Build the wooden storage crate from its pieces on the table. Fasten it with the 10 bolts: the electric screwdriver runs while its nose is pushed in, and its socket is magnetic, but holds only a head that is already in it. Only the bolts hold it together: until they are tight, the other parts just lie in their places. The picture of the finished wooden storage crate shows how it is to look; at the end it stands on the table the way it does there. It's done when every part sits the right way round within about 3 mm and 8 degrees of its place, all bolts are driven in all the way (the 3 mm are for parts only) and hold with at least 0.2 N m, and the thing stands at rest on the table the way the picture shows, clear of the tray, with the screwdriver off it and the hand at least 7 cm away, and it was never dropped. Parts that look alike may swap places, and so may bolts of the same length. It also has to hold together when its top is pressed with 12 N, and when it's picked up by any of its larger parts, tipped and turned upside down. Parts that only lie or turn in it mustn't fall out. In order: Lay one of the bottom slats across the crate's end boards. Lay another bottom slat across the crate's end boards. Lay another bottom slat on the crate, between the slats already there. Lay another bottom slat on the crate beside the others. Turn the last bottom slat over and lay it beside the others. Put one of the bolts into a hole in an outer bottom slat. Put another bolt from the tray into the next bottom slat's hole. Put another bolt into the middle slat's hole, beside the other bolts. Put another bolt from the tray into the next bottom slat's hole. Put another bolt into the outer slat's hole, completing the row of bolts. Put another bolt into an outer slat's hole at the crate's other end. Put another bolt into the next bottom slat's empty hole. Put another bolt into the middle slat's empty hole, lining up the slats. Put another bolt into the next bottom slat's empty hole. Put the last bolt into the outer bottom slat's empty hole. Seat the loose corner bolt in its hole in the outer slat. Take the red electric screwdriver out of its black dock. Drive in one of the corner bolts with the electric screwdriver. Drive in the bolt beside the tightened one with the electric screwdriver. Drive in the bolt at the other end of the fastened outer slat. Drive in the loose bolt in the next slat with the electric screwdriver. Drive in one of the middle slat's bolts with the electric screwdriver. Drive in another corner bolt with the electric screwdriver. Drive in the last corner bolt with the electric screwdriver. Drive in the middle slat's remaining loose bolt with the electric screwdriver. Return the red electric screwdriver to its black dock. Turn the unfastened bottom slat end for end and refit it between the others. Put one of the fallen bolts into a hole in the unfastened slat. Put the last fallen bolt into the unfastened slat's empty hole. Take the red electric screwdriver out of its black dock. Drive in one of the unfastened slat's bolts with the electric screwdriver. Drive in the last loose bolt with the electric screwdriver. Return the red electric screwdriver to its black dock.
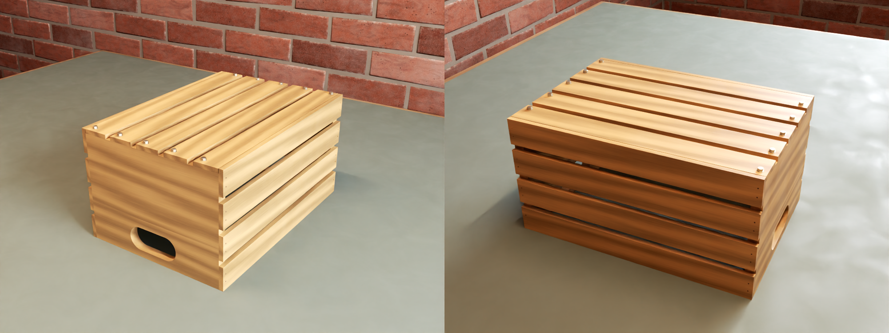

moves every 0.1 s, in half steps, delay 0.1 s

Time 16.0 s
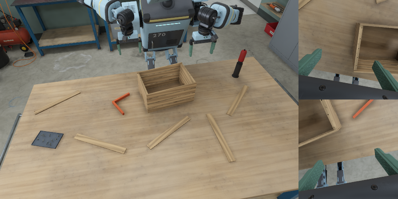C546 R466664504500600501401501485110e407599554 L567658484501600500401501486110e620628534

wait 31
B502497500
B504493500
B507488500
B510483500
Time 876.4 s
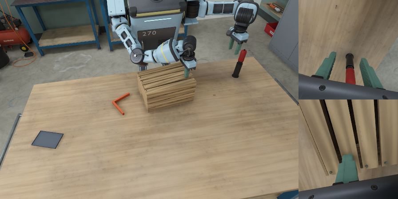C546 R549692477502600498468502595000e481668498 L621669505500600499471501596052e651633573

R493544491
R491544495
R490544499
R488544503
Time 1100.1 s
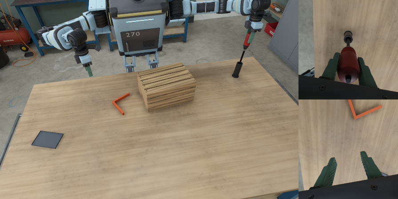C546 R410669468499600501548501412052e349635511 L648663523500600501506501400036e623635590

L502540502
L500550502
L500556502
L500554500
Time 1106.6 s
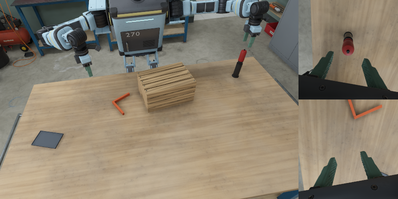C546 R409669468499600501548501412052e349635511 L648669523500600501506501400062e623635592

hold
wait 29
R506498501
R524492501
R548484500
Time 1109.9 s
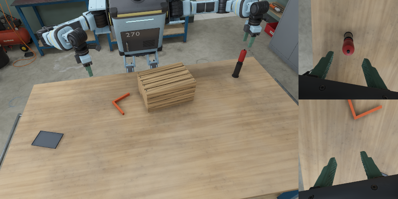C546 R411669468499600501548501412052e350635511 L648669523500600501506501400062e623635592

R575478501e545488450
R591472501e554466443 Le500504498
R597468499e560450445
R595470499
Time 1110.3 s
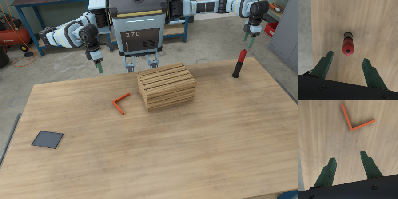C546 R427664468499600501548502412052e359631501 L648669523501600501506501400062e623635592

R597466501e573454453
R599470501e576452457 Le500502500
R598468499
R599474501
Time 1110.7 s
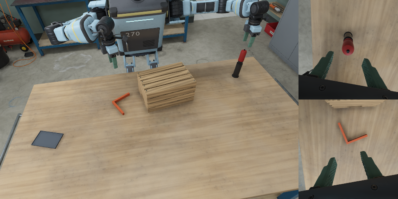C546 R449657468499600501548502412052e375620490 L648669523501600501506501400062e623635592

R599466501e588462474
R597472501e587448484 Le500500500
R599470501
R599476503
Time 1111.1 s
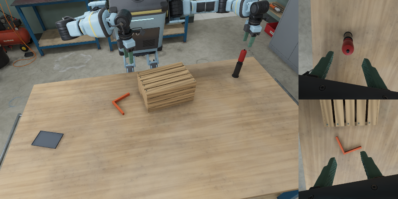C546 R471650468499600501548502412052e395612484 L648669523501600501506501400062e623635592

R597464503e594468497
R585474502
R564480501
R540492499
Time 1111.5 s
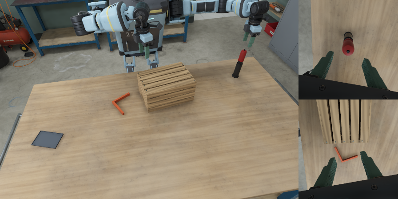C546 R491643469499600501548502412052e415606482 L648669523501600501506501400062e623635592

R518494498
R504498500
hold
hold
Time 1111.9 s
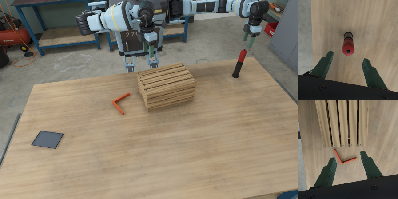C546 R494642469499600501548502412052e421606483 L648669523500600501506501400062e623635592

hold
hold
hold
hold
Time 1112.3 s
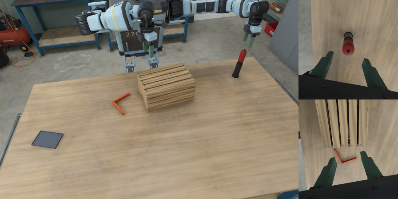C546 R494642469499600501548501412052e421606483 L648669523500600501506501400062e623635592

hold
hold
hold
hold
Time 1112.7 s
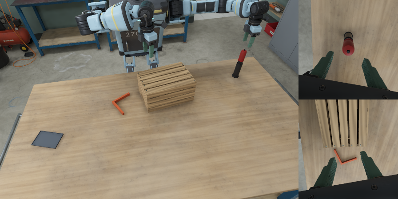C546 R494642469499600501548501412052e421606483 L648669523500600501506501400062e623635592

done
